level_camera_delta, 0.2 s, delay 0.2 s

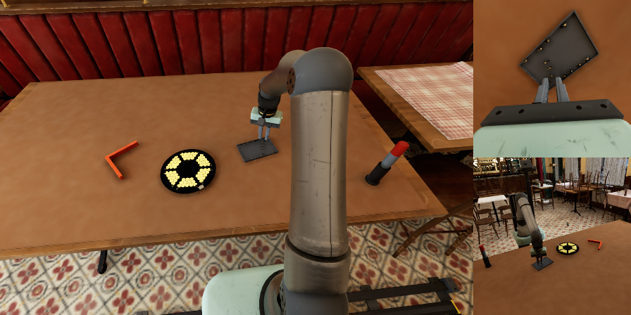R 110 608 620, -1 100 0, -97 -1 25, 14. Base. Camera 652, 0 77 64, 100 0 0

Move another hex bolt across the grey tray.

R500526498500497499500 B500500500
